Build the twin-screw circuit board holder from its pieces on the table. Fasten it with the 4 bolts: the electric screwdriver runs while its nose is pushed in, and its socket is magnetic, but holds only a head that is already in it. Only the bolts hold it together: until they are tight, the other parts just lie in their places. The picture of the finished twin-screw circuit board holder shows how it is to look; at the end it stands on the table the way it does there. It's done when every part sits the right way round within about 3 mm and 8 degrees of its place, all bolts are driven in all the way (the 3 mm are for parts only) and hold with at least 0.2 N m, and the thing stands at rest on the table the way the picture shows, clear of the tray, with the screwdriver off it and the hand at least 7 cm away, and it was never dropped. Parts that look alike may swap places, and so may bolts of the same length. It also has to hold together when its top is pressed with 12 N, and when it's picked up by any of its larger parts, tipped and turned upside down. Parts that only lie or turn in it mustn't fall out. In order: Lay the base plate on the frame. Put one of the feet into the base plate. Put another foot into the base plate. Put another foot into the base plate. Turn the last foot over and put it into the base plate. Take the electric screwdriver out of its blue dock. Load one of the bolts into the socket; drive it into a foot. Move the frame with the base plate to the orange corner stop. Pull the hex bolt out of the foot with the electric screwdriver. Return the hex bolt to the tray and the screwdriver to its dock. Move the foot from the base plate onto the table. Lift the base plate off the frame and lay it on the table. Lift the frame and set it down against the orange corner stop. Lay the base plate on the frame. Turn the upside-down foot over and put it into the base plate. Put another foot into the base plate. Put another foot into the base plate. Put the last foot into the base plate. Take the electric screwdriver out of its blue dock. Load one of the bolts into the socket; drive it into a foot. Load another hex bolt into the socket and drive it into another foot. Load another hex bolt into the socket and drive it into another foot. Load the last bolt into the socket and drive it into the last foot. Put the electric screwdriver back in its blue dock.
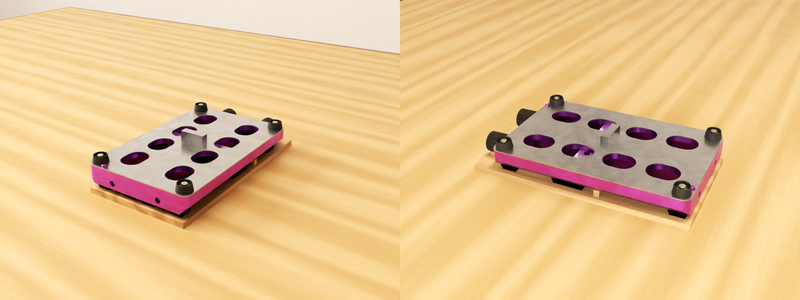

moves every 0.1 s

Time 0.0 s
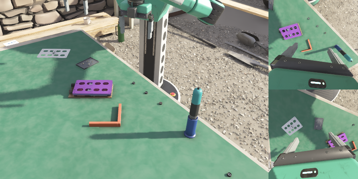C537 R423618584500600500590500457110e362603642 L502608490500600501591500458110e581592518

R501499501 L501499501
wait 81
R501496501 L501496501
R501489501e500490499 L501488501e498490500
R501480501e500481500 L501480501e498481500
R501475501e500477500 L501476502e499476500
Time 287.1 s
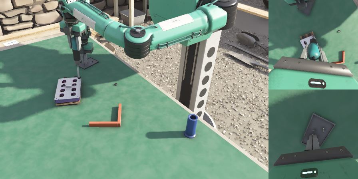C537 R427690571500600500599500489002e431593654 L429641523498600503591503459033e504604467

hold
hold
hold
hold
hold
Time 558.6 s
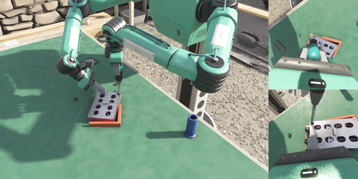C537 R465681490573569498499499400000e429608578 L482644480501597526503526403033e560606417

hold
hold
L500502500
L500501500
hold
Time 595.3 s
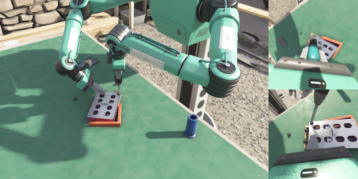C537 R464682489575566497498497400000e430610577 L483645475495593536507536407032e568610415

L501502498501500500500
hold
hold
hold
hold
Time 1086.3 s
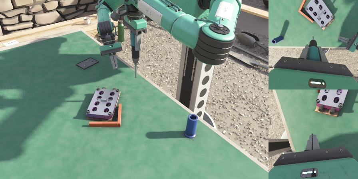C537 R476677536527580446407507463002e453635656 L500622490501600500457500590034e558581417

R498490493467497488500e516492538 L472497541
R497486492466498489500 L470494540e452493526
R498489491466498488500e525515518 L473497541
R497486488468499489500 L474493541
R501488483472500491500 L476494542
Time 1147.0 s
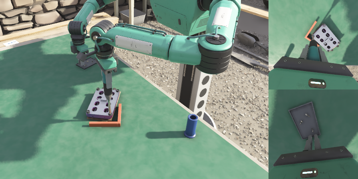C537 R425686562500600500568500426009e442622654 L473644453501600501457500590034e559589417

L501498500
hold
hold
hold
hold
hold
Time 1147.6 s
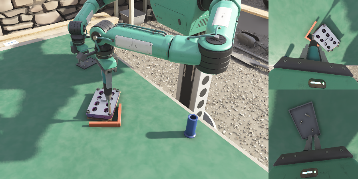C537 R424686562500600500568500426009e442622654 L473644453501600501457500590034e559589417

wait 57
L501500501
L501501500
L502502500
L502503500
L501504500
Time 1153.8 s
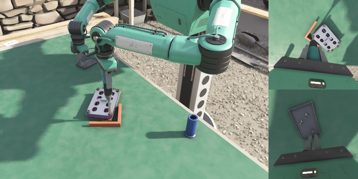C537 R425686562500600500568500426009e442622654 L473644453500600501457500590034e559589417

L501504500
L501504500
L501504499
L501504499
hold
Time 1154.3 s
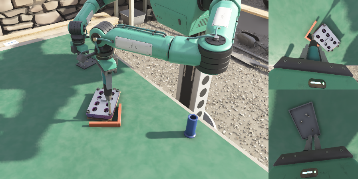C537 R425686562500600500568500426009e442622653 L473645453501600501457499590034e559590417

hold
hold
hold
hold
hold
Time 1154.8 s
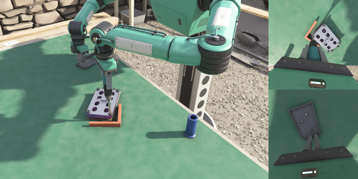C537 R425686562500600500568500426009e442622653 L473645453501600501457499590034e559590417

hold
hold
hold
hold
hold
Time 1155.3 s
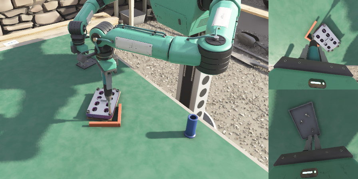C537 R425686562500600500568500426009e442622653 L473645453501600501457499590034e559590417

hold
hold
hold
hold
hold
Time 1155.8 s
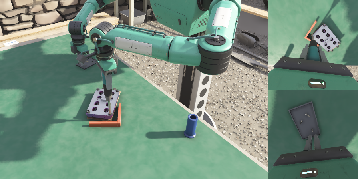C537 R425686562500600500568500426009e442622653 L473645453501600501457499590034e559590417

hold
hold
hold
hold
hold
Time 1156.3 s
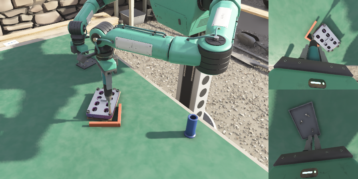C537 R424686562500600500568500426009e442622653 L473645453501600501457499590034e559590417

hold
hold
hold
hold
hold
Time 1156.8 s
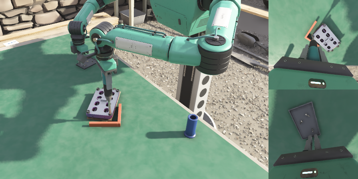C537 R424686562500600500568500426009e442622654 L473645453501600501457499590034e559590417

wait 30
L502502500
hold
L502503500
hold
hold
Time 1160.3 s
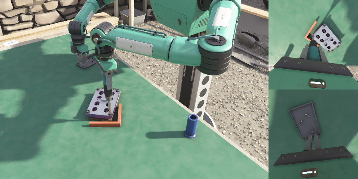C537 R425686562500600500568500426009e442622654 L474645453500600501457499590034e559590417

L502503501
hold
hold
L502503500
hold
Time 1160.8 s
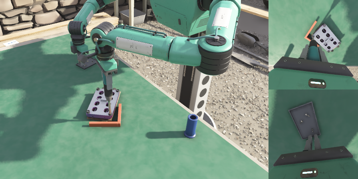C537 R424686562500600500568500426009e442622653 L474645453500600501457500590034e559590417

hold
hold
hold
hold
hold
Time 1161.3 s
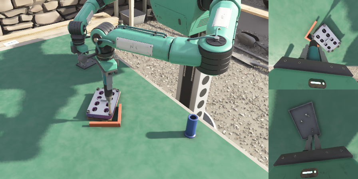C537 R424686562500600500568500426009e442622654 L474646453500600501456499590034e560590417

hold
hold
hold
hold
hold
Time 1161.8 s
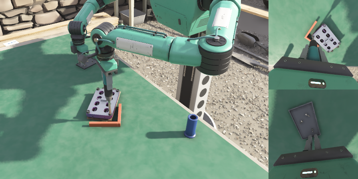C537 R424686562500600500568500426009e442622653 L474646453500600501455499589034e560590417

hold
hold
hold
hold
hold
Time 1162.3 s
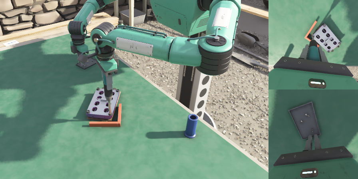C537 R424686562500600500568500426009e442622654 L474646453500600501457499590034e560590417

hold
hold
hold
hold
hold
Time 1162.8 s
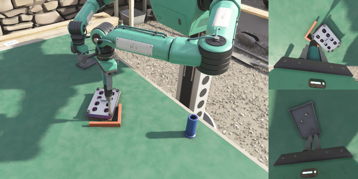C537 R424686562500600500568500426009e442622654 L474646453500600501457499590034e560590417

hold
hold
hold
hold
hold
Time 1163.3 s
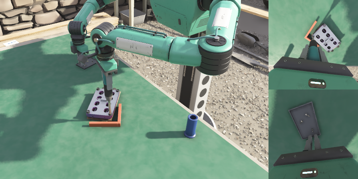C537 R424686562500600500568500426009e442622654 L474646453500600501457499590034e560590417

hold
hold
hold
hold
hold
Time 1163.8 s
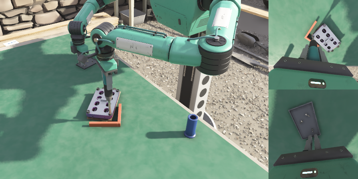C537 R424686562500600500568500426009e442622654 L474646453500600501457499590034e560590417

hold
hold
hold
hold
hold
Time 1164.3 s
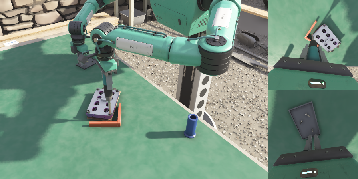C537 R424686562500600500568500426009e442622654 L474646453500600501457499590034e560590417

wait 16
L501501500
L502499500
L502498500
L502498501
hold
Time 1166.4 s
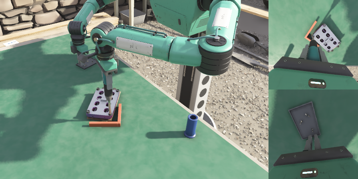C537 R424686562500600500568500426009e442622654 L474645453500600501457499590034e560590416

L501498501
hold
hold
hold
hold
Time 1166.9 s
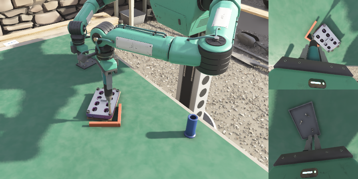C537 R424686562500600500568500426009e442622654 L474645453500600501457500590034e559590417

hold
hold
hold
hold
hold
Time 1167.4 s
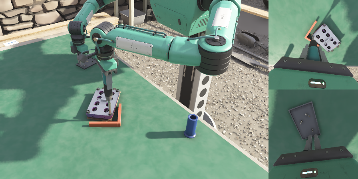C537 R424686562500600500568500426009e442622654 L474645453500600501457500590034e559590417

hold
L501497500
L501496500
L501495500
L501494500
